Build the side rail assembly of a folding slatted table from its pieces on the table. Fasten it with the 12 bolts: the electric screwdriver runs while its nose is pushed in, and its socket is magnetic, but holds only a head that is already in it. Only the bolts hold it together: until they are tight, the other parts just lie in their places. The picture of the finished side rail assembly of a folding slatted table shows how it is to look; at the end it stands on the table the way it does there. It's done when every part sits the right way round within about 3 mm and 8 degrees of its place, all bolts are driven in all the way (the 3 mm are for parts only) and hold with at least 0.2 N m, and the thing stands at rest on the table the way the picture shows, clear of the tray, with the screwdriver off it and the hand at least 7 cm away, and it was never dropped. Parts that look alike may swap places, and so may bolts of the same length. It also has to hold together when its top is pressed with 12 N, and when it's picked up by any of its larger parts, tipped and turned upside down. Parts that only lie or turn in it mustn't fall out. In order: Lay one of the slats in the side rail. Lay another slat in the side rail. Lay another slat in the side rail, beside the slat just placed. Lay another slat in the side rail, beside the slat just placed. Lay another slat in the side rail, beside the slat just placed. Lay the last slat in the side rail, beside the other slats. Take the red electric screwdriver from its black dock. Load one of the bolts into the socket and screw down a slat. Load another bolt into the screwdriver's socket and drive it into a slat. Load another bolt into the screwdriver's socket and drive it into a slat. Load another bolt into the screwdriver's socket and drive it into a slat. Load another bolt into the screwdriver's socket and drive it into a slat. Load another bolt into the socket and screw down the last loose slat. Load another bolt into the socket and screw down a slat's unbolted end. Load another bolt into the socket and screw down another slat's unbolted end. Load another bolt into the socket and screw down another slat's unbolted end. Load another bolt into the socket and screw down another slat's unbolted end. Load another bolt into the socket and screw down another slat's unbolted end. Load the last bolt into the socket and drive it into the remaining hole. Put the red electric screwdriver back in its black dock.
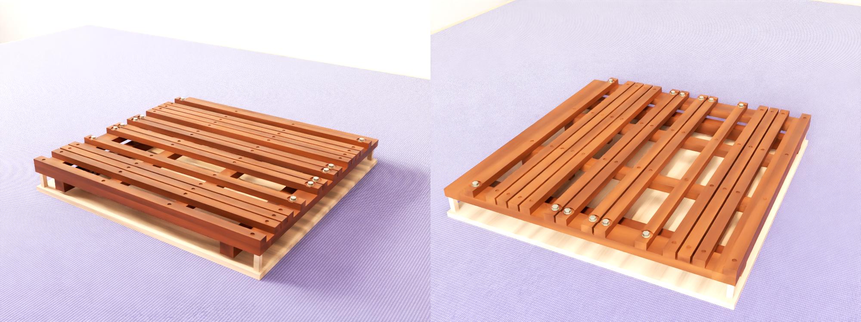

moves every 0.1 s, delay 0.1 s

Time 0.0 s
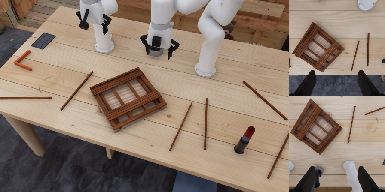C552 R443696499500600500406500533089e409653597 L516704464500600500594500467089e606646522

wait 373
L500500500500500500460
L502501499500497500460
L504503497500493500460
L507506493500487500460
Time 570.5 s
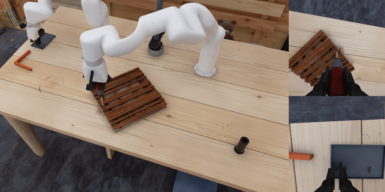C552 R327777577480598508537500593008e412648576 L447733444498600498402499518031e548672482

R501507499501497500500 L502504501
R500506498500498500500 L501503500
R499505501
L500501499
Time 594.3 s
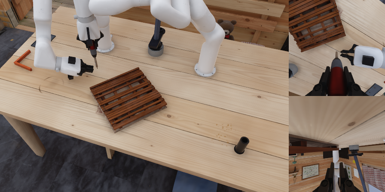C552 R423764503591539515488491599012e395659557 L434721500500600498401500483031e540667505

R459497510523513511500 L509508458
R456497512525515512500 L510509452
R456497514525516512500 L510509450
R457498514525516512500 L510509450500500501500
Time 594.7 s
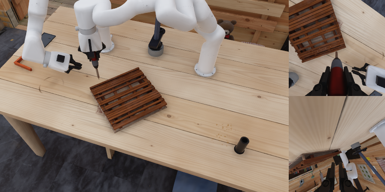C552 R405763508586550512512458590009e398656559 L438725481500600498401500483031e543666498

R458499515525518512500 L509511450
R461499515524518511500 L508511449
R462500517523519511500 L506510455
R465500517522520511500 L506509463
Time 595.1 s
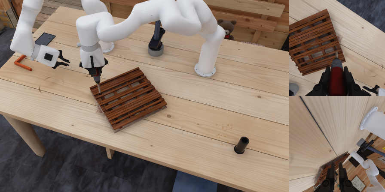C552 R388762515579560509543434562009e399655561 L442730459500600498401499483031e545668492

R465501518522521511500 L504505475
R467502519521521510500 L503502484
R467502520521522511500 L501500494
R469502520520523511500
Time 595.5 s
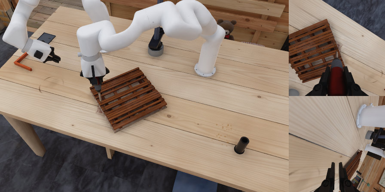C552 R373763523571570506568430521009e400654562 L443732450499600498401499484031e544671488

R472502519519524510500 L500499499
R472502522519525510500
R475504523517525509500
R476505524517525510500
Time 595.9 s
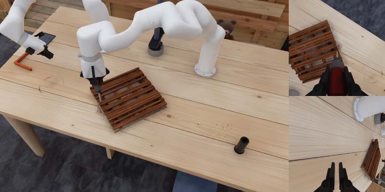C552 R360764532562579503577441475009e402653564 L444732449499600498401499484031e544671487

R477507526517527509500
R478507525515527509500
R480508527514528509500
R480506527513528509500
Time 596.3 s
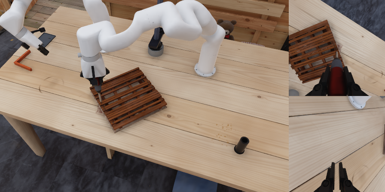C552 R350767543551586500564461434009e403653566 L444732449499600498401499484031e544671487

R482506529513529508500
R484506530512529508500
R486507529511529507500
R486509530510530507500
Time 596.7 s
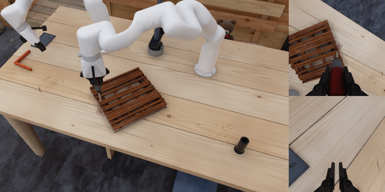C552 R343769555540592496532482407009e405651568 L444732449499600498401499484031e544671487

R488510530509530507500
R489510532508531507500
R490509533507530507500e502499510
R491510532506529506500
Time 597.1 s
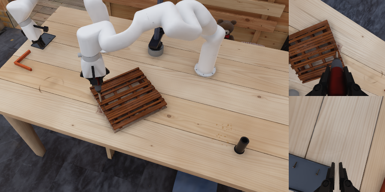C552 R338774569528596492488496401009e405651571 L444732449499600498401499484031e544671487

R493509527505524505500
R497508521503518503500
R499505513502511502500
R499502506501505501500
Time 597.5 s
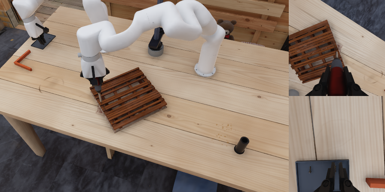C552 R335777580520598490456500410009e405651573 L444732449499600498401499484031e544671488

hold
hold
hold
hold
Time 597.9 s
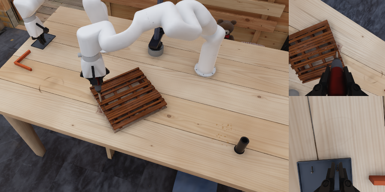C552 R335777580519598491454500411009e405651574 L444732449499600498401499484031e544671488

hold
hold
hold
hold
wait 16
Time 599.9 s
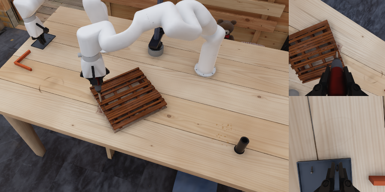C552 R335777580519598491455500411009e405651574 L444732449499600498401499484031e544671487

hold
hold
hold
hold
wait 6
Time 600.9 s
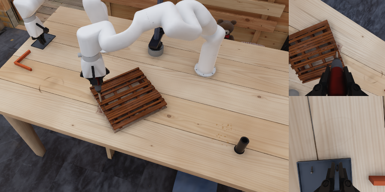C552 R335777580519598491455500411009e405651574 L444732449499600498401499484031e544671487

hold
hold
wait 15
R500501500 L500500500
R500502500500501500500 L500502500
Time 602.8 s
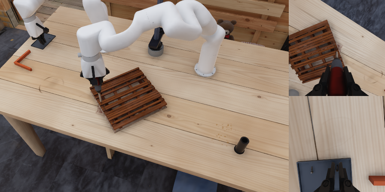C552 R335777580519598491455500411009e405651574 L444732449499600498401499484031e544671487

R500504500499502500500 L500503500
R500507500 L500504501499500500500
R500508500500501499500 L501504501
R500507499500501499500 L500503501
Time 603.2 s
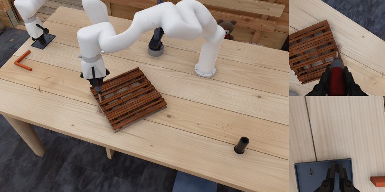C552 R335780580519598489453500412009e403652574 L444734450499600497401499484031e544671488

R499504500 L500502499
R499502500 L500503500
R499501500500500500491 L500503500
L500502500
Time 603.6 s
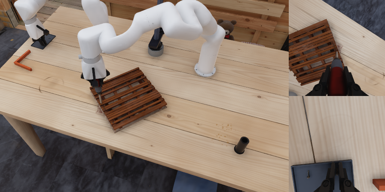C552 R335781580520597489452500412009e402652573 L444735450499600497401499484031e545671488

R500498500
hold
R500501500
R500503500
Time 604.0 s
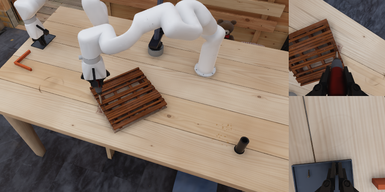C552 R335781580520597489452500412004e402652573 L444736450499600497401499484031e545671487

L500499500
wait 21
L500500500
L500502500
L500504500
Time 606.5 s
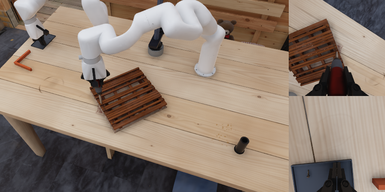C552 R334781580520597489452500412002e402652573 L444736450499600497401499484031e545671487

L500504500
L500503500
L500504500
L500505500
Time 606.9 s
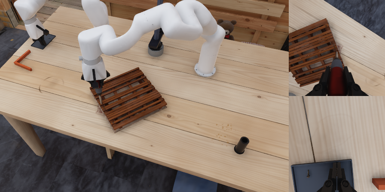C552 R334781580520597489452500412002e402652573 L444737450499600497401499484031e545671487

L500506500
hold
hold
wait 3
L501506500e500498504
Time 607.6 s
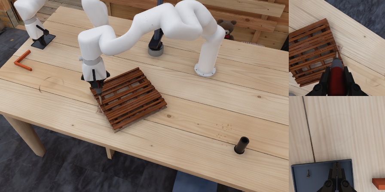C552 R334781580520597489452500412002e402652573 L443738450500600497401499484031e544671487

hold
L500506500
R501498500
R501493500
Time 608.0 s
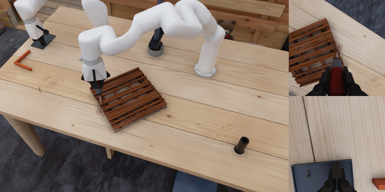C552 R334781580519597489452500412002e402652573 L444738450499600497401499484031e544671488

R500487497500498500500
R501485493499495499500 L501507500
R502487486498488498500
R504490480497481497500
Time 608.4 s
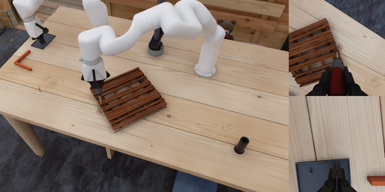C552 R335776579520597489455499411002e405651573 L444738450500600497401499484031e544671488

R506491473496475496500
R508492470494472495500 L500507500
R509491466493469494500
R511493467492470493500
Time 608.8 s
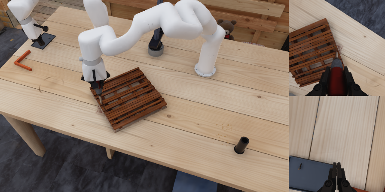C552 R337772568528596492489495401002e406651572 L444738450500600497401499484031e544671488

R513493468491470493500
R514492471490470493500
R516492470489470493500 L501507500
R518492471488471493500
